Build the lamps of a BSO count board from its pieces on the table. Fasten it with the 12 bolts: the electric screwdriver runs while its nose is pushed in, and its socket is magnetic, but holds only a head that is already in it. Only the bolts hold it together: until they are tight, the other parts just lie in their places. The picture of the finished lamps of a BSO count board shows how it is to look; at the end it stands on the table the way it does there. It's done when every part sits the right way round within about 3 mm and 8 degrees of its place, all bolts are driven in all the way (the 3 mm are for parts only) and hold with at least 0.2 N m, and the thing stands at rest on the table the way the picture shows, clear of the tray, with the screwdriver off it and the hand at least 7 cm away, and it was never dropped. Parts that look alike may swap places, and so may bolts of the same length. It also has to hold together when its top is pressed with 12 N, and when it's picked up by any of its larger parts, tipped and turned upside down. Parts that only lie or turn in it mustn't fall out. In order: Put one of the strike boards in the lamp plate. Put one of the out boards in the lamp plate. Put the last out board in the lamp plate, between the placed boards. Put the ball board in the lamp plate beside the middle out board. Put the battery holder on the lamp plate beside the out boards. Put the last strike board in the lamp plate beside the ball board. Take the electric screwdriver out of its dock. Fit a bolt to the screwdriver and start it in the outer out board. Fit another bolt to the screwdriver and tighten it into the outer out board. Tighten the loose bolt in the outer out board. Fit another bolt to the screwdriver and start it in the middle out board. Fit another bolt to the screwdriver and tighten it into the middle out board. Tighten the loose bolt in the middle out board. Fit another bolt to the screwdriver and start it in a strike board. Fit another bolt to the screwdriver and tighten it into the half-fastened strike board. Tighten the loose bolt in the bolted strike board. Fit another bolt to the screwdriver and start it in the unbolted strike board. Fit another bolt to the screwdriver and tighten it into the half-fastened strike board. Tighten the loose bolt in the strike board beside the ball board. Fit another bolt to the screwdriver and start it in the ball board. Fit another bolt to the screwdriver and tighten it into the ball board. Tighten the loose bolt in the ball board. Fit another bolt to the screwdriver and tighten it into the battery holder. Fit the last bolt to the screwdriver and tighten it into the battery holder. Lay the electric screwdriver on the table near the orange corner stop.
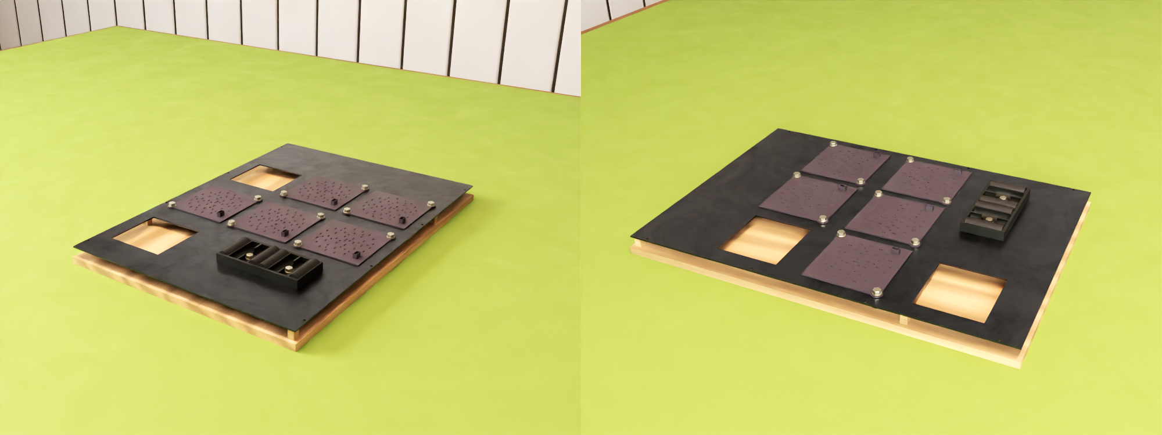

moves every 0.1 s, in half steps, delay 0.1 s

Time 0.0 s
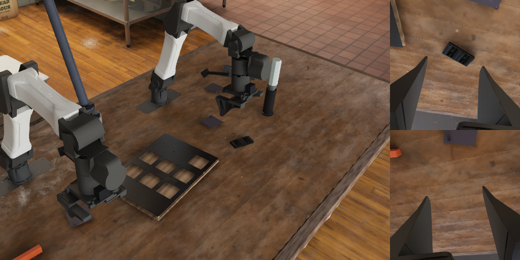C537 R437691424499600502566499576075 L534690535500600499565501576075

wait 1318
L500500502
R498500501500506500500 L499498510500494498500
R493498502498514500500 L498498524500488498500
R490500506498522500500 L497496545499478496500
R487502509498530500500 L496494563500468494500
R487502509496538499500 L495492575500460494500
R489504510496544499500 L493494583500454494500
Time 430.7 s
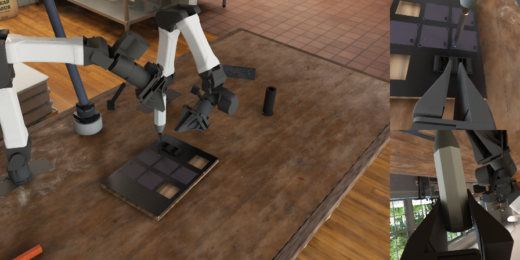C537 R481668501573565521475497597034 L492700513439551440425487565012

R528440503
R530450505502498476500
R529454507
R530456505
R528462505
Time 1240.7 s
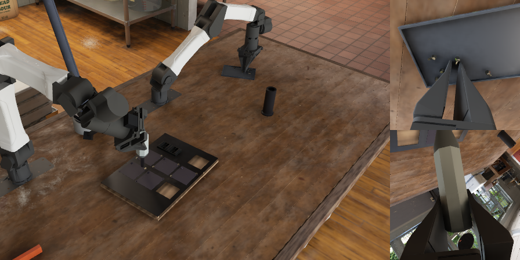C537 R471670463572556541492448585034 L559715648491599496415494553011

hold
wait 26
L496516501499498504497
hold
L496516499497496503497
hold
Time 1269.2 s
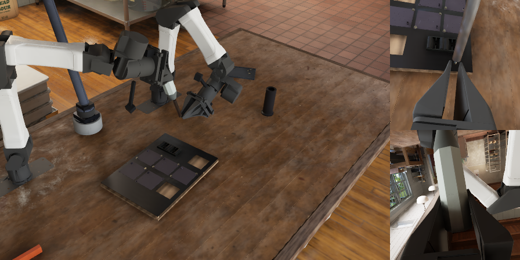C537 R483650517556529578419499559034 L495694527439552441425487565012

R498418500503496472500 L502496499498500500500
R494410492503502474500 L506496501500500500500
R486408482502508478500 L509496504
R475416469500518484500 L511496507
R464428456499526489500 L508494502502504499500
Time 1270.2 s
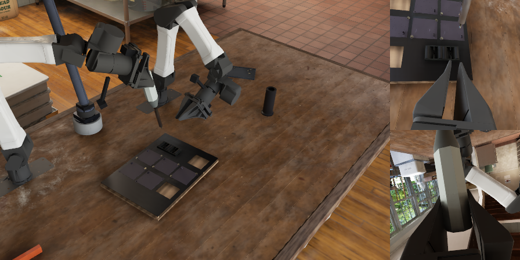C537 R469650502571544555442492581034 L489693519435555448432487572012

R450480438494540500500 L427508397498522500500
R451482440492540498500 L426514394497522503500
R451486440493540496500 L424524394499522506500
R455490441493540496500 L426528403498520508500
R464494445493536494500 L435528413498518508500
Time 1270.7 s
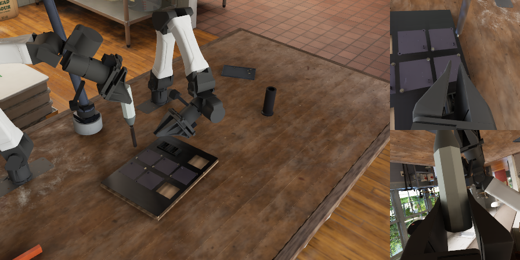C537 R456656488577557529470492595034 L474697499426554459445488583012

R481492460492530490500 L451522432498514508500
R498490475493524486500 L465516450497510505500
R510490486496520484500 L481510470
R517488496496514483500 L492504482
R522480502499510481500
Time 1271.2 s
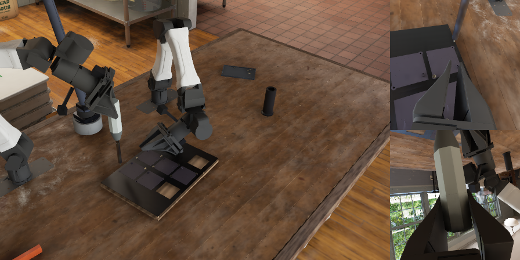C537 R450663482577563512487497599034 L467700490422552464451487586012

R524470502499506479500
hold
R527456501
hold
L498500493500500502500
hold
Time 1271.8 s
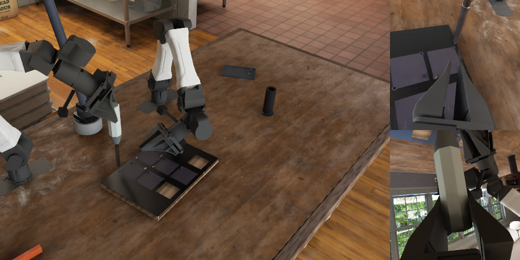C537 R450665482576564510489497599034 L467700490422552464451487586012

hold
hold
hold
hold
hold
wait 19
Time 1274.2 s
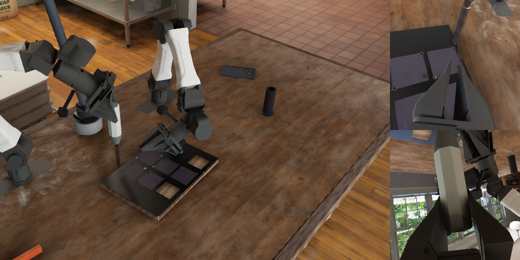C537 R450666482576564510489497599034 L467700490422552464451487586012

hold
hold
hold
hold
hold
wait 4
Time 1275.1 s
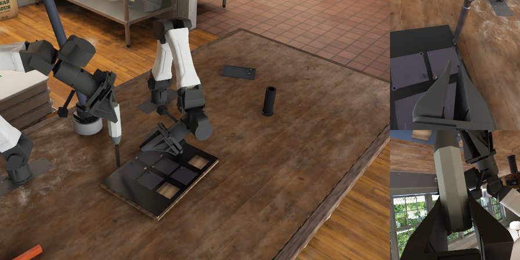C537 R450666482576564510489497599034 L467700490422552464451487586012

hold
hold
hold
hold
hold
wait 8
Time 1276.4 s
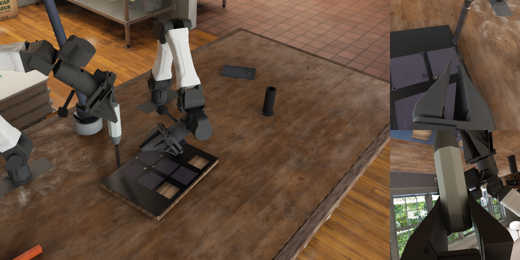C537 R450666482576564510489497599034 L467700490422552464451487586012

hold
hold
hold
hold
hold
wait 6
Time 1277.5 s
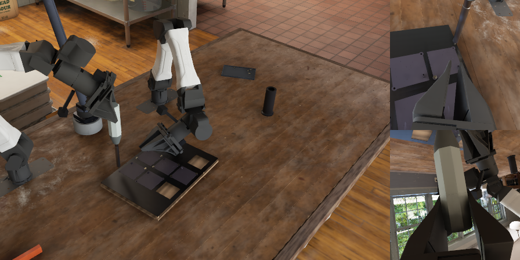C537 R450666482576564510489497599034 L467700490422552464451487586012

hold
hold
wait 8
R529458501
R529462501500500477500
R529466501
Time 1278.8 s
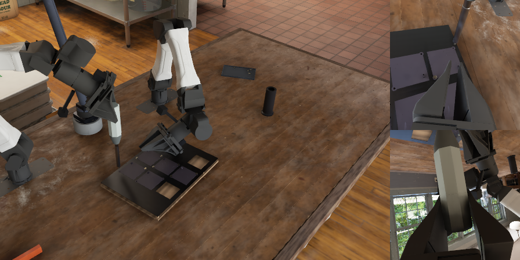C537 R450666482576564510489497599034 L467700490422552464451487586012

R527468501501500480500
R529470501
R529470501
R531470500500500477500
R531468502
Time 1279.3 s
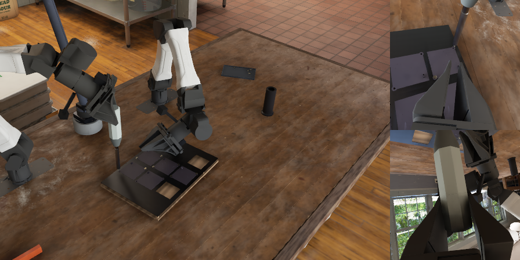C537 R450668482575565510489497599034 L467700490422552464451487586012

R529466501500498477500
R527466501
hold
hold
hold
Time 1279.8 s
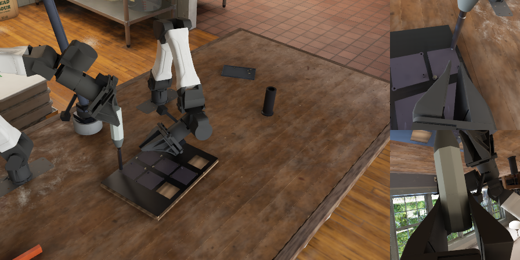C537 R451669482576564510489498599034 L467700490422552464451487586012

hold
hold
hold
hold
hold
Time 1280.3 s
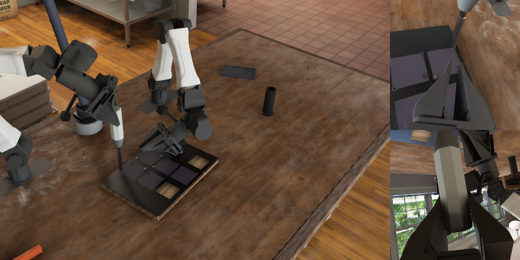C537 R451669482576564510489498599034 L467700490422552464451487586012

hold
hold
hold
hold
hold
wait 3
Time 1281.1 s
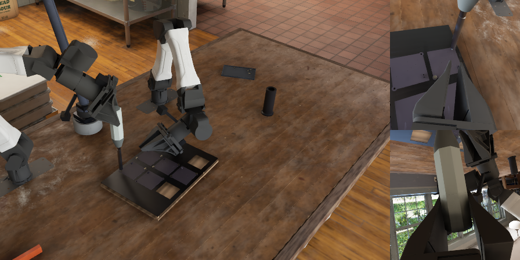C537 R451669482576564510489498599034 L467700490422552464451487586012

hold
hold
hold
hold
hold
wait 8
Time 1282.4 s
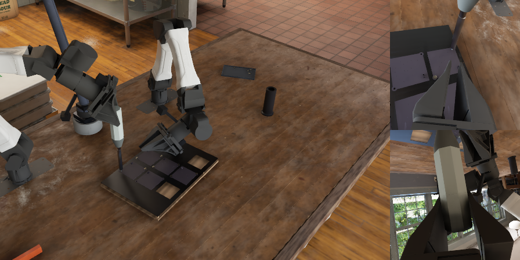C537 R451669482577564510489498599034 L467700490422552464451487586012

hold
hold
hold
hold
hold
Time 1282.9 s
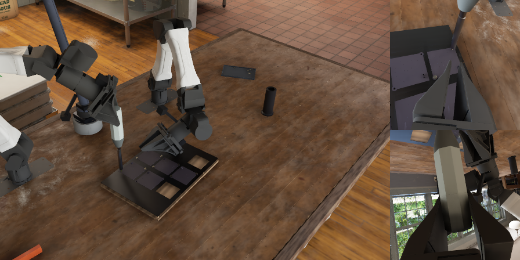C537 R451669482577564510489498599034 L467700490422552464451487586012

hold
hold
hold
hold
hold
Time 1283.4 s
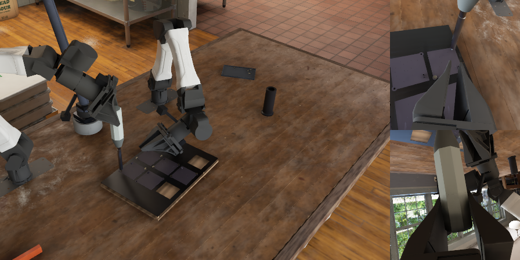C537 R451669482577564510489498599034 L467700490422552464451487586012

hold
R522466502
hold
hold
R523458500
R523450500499500479500
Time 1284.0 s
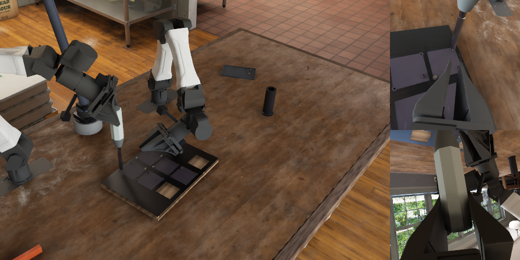C537 R451669482577564510489498599034 L467700490422552464451487586012

R522444502502500478500
R521440499
R520440501501500480500
R518438503
R518446503501500482500
R516458502502502484500
R520464501503502482500
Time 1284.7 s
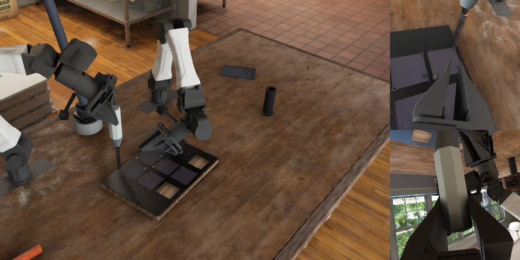C537 R450668482575565510489498599034 L467700490422552464451487586012

R529462501502500478500
R532462502
R531466502
R529468499
R529468501499500479500
